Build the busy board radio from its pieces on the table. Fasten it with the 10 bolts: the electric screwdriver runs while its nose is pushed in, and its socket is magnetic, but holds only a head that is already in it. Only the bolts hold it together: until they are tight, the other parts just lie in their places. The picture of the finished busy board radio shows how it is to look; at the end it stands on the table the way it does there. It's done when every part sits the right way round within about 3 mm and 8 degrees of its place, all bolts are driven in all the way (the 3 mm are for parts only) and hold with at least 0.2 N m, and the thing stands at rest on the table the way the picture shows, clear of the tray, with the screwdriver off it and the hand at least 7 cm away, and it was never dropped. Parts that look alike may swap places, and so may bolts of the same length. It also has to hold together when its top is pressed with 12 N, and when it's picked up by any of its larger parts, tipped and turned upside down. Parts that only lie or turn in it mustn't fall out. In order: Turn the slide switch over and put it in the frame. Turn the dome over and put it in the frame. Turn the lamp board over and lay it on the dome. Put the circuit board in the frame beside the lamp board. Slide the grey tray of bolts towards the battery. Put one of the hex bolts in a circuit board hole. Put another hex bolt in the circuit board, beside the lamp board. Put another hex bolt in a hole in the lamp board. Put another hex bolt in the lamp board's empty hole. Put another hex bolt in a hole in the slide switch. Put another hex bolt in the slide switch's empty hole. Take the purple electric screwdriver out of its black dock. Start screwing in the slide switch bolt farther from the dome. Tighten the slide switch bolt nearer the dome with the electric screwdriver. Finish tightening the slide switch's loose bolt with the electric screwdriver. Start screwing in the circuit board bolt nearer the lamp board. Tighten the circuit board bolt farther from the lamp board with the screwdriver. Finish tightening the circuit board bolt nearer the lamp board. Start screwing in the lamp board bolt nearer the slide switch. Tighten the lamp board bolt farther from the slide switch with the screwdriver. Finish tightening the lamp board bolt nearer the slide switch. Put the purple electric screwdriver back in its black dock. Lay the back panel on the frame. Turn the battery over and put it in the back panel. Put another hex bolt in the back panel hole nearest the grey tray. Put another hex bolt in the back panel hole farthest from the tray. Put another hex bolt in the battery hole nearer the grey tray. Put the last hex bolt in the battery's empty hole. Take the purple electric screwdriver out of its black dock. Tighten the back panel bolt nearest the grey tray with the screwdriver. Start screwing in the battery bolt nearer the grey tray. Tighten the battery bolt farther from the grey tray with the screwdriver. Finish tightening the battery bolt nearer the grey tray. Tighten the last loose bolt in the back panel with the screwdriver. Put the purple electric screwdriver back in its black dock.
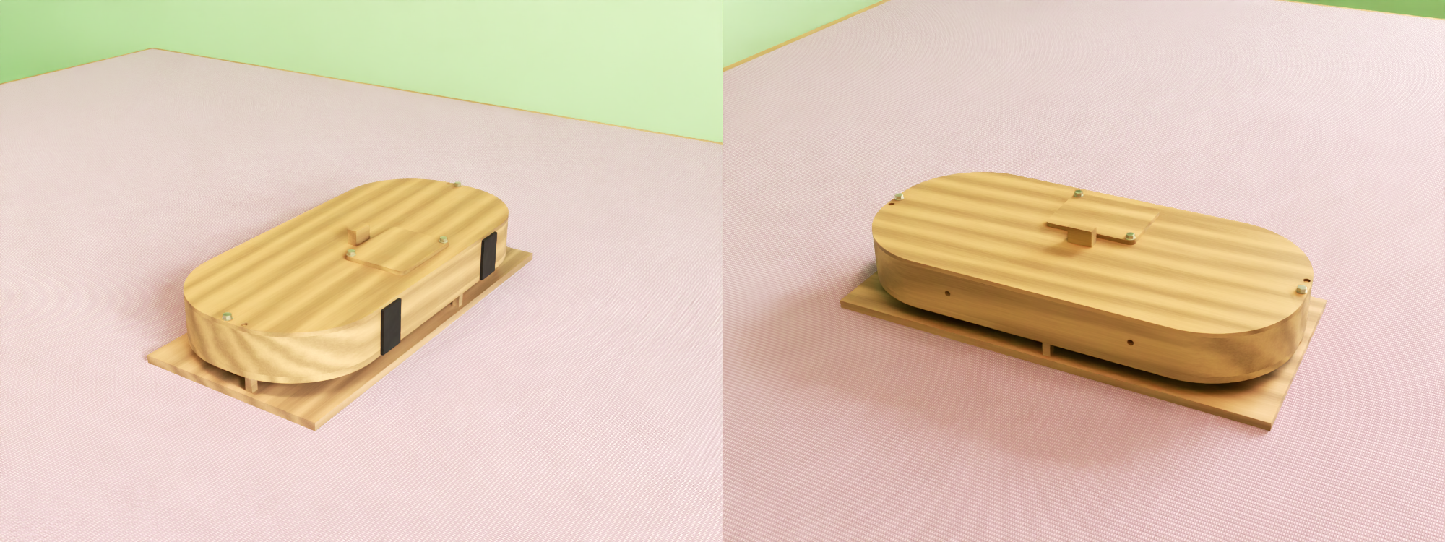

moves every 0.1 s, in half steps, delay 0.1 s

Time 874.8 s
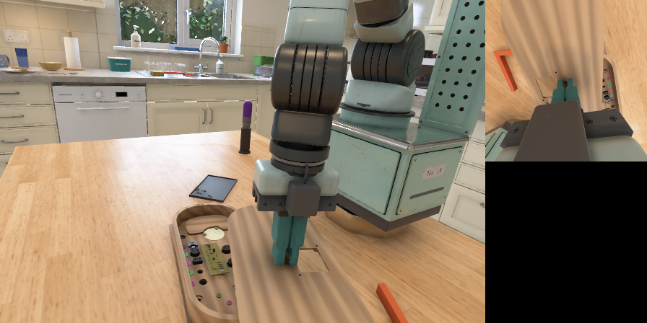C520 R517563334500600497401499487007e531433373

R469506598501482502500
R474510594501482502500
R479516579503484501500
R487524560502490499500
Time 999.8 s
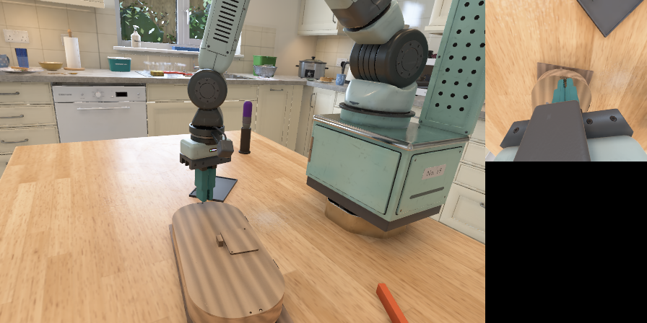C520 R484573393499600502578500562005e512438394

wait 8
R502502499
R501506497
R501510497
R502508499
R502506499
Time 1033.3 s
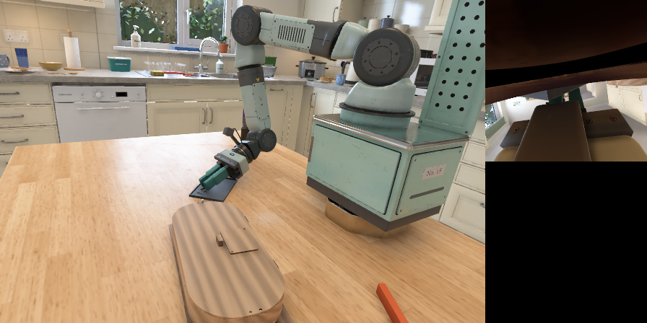C520 R479586437431543442565500424014e507481475

R501502502
R501504502
hold
R500500500
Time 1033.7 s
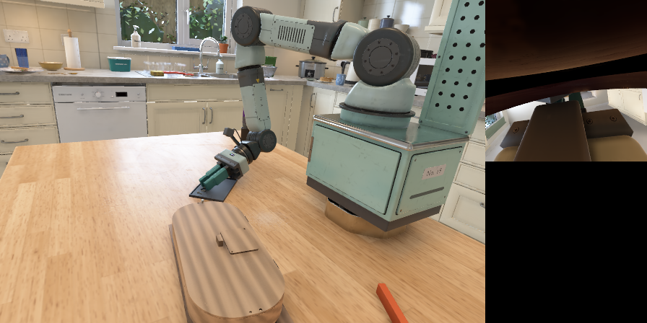C520 R479587437431543442565500424014e508481475

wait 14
R498500501
hold
hold
hold
hold
hold
hold
hold
hold
hold
hold
hold
hold
hold
R500502500500500500496
hold
hold
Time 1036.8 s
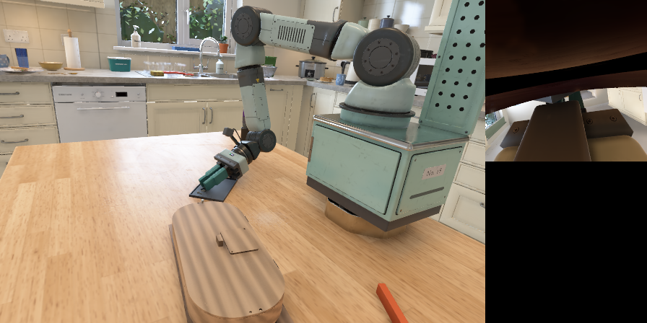C520 R479587437431543442565501424014e507481475

R500502500500500500497
hold
R500500500500500500497
hold
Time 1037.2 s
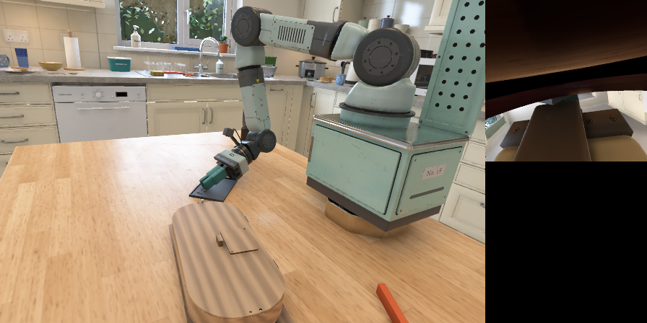C520 R479587437431543442565500424005e507481475

hold
R500502500500500500505
hold
hold
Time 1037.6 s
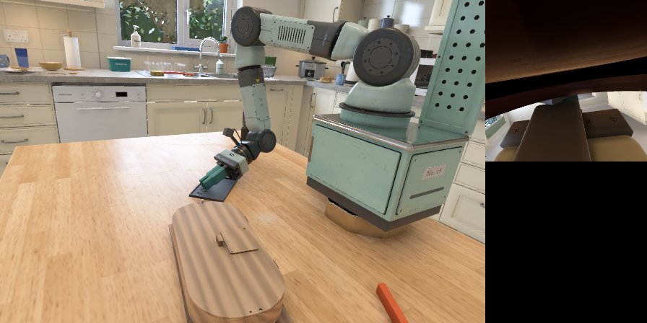C520 R479587437431542442565500424005e507481475

hold
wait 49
R500494500
R500484500501500497500
R500468494
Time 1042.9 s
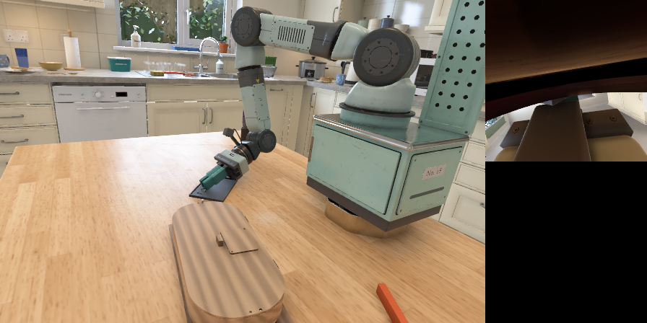C520 R479586437431542442565500424005e508481475

R498456484503498497500
R497448467508492493500
R495442449513486489500
R493448428520482484500
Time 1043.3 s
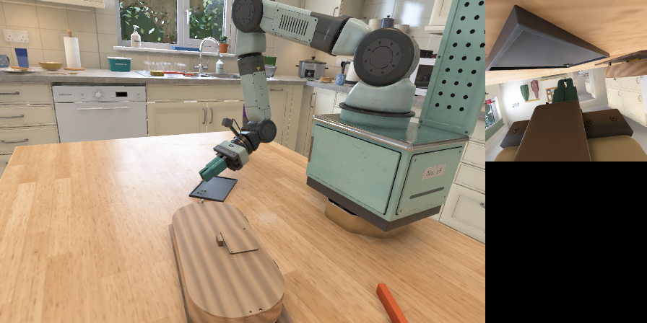C520 R478578434433546442566501425005e507470471

R491458414526480482500
R492466405527478482500
R495470398529478479500
R499476396527480480500
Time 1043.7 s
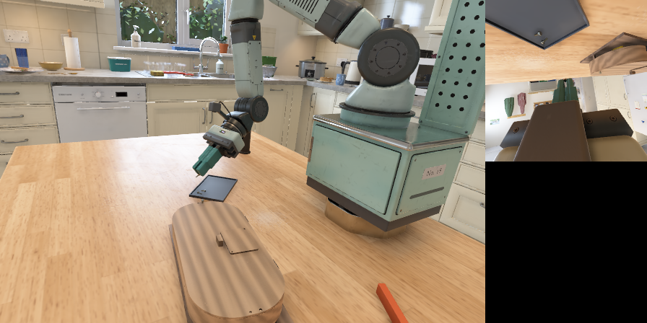C520 R477569417448563442576504435005e505450450

R503478395527482482500
R508482397528484484500
R514482395529484485500
R518484396527484486500
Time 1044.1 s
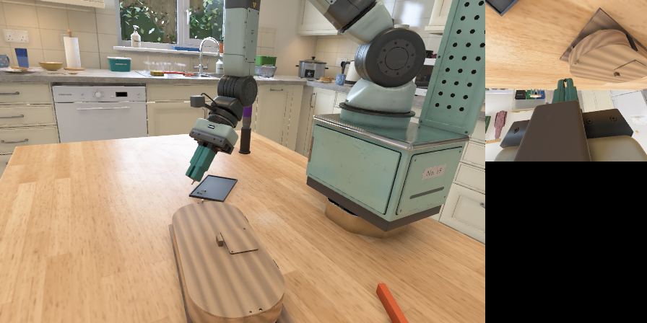C520 R478564393467581452585505448005e510435421

R521488393525486487500
R526490395525486487500
R533490395525486487500
R537490400525486487500
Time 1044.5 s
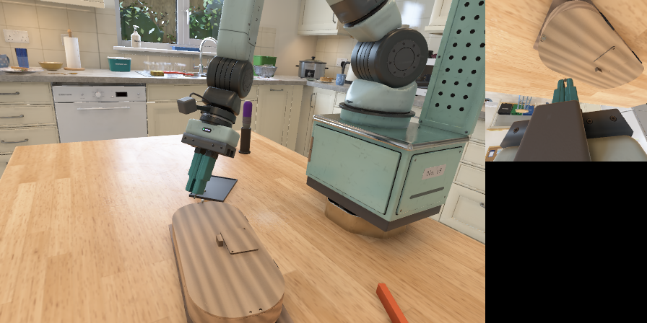C520 R482562373478590463590505457005e515431408

R544494402523488488500e499508468
R547496407524488489500
R556496406524486489500
R560496411524486489500
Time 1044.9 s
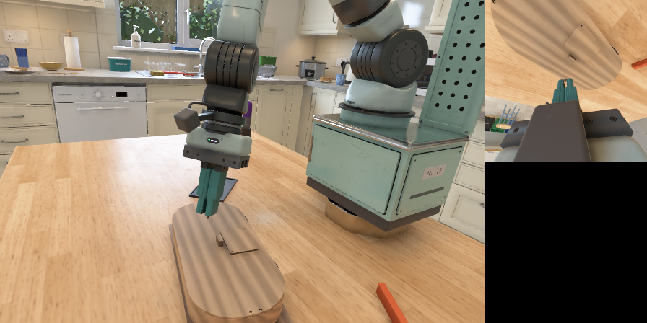C520 R491560353489597478594503466005e516432400

R562496412524486489500
R559498426520488491500
R554498436518490491500
R540500456513492495500
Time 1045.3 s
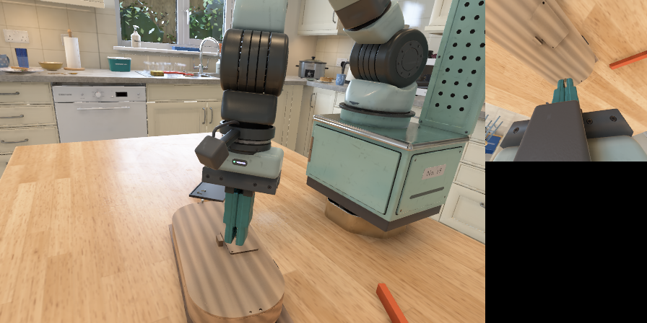C520 R503559335498600494597501476005e516437388

R528502471509494497500
R514500486
R506500494502498499500
hold
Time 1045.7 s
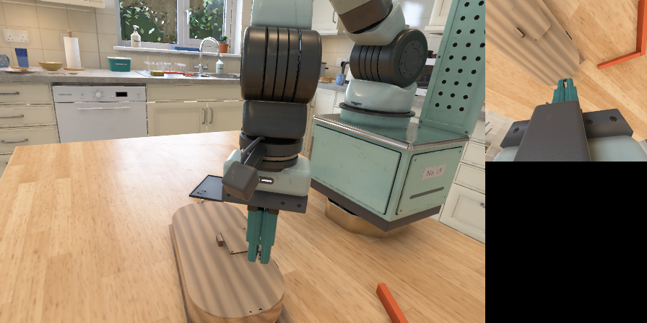C520 R509559328501600501598500480005e517440381

hold
hold
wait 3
R500504500
R499516496e485520499
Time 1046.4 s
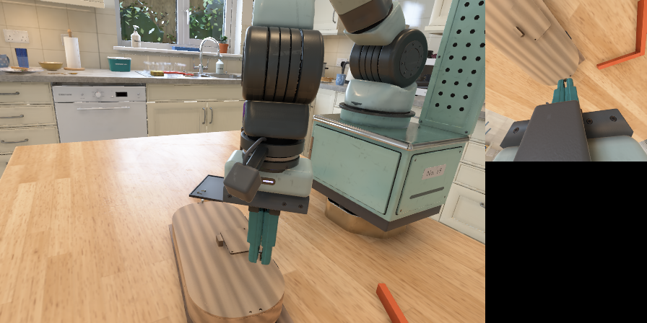C520 R509559328500600502598500481005e517440381

R497532492e466540501
R497538491e461548503
R497526491
R498512494e488516502
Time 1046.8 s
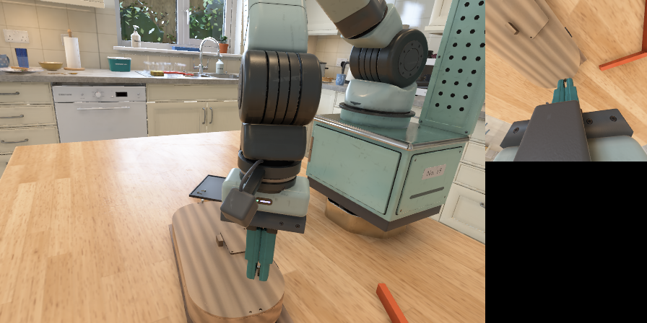C520 R509566327501600502598500481005e512446382

hold
hold
hold
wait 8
R499502496
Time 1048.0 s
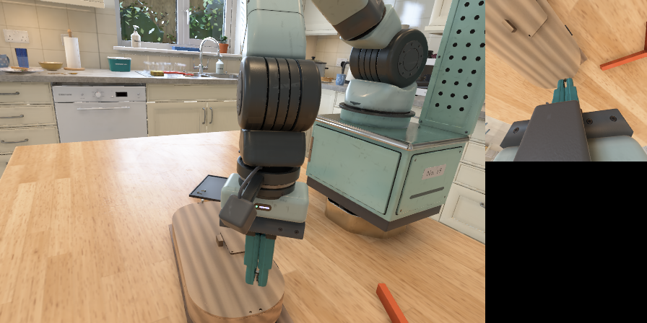C520 R509566326500600502598500481005e510449382

R497504492
R495510487
R494514483
R493516479
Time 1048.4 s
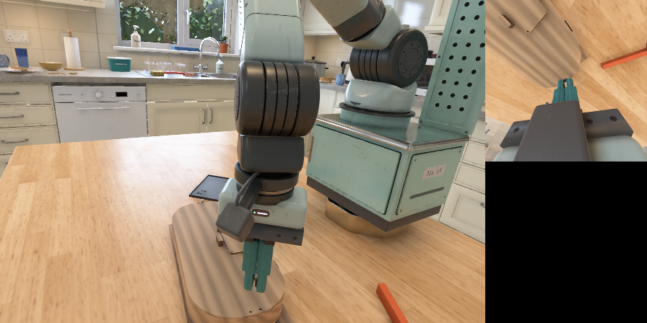C520 R508568324501600502598500481005e510450381

R493518479
R495520485
R498518488
R500516494
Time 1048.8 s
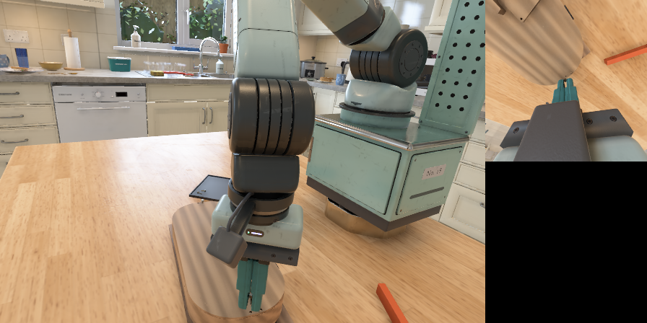C520 R507572321501600502598500481005e509454378

R499510498
R500506500
hold
hold
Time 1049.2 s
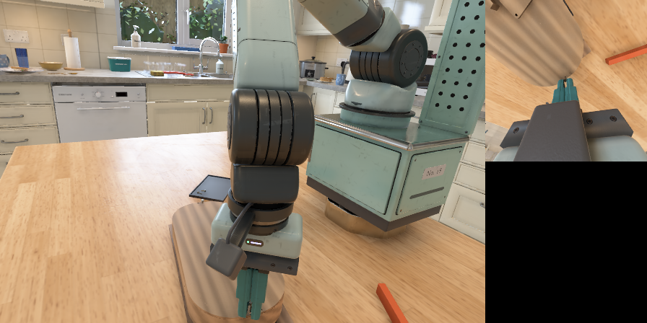C520 R507574320501600502598500481005e508456376

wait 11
R501506502
R501510502
R501508502
R500506500
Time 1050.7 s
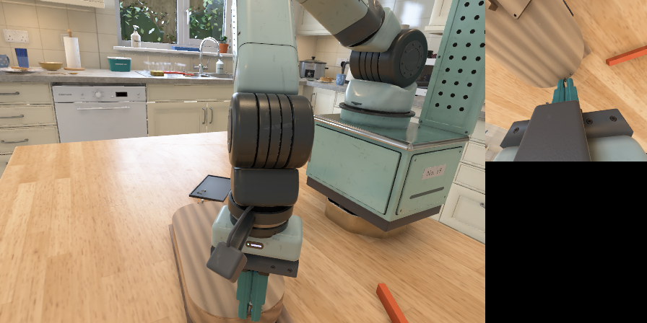C520 R507574320500600502598500481005e508457376

hold
R501504502
hold
R501502502
R501502504
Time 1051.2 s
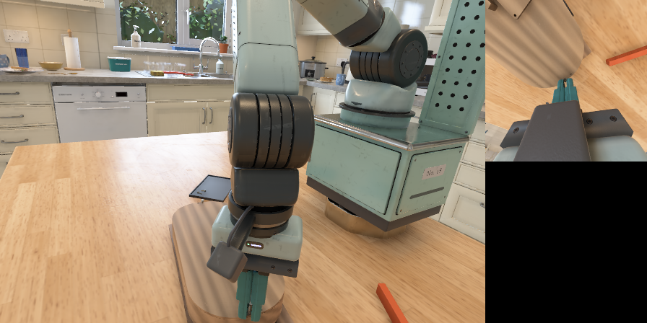C520 R507574321500600501598500481005e508457376

R501504504504500499500
R498504501514500497500
R499504498524502496500
R499502498528502494500
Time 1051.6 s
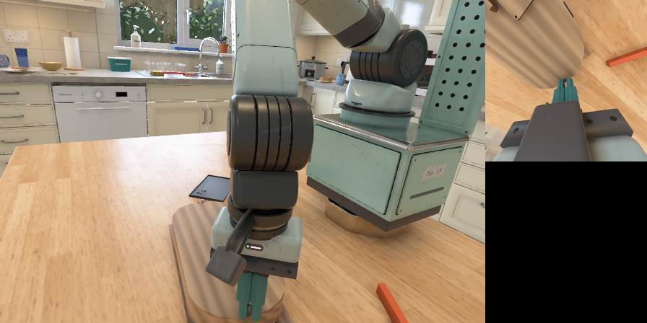C520 R507575321501600505598500481005e508458375

R499502498526500495500
hold
R500502500504500501500
R502504499
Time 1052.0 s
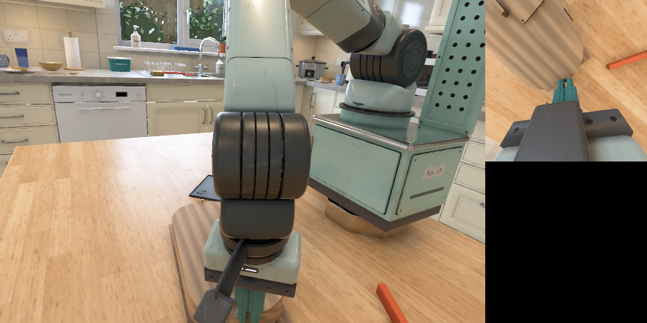C520 R507575320505597522598500480005e509464369

hold
R500504500
hold
hold
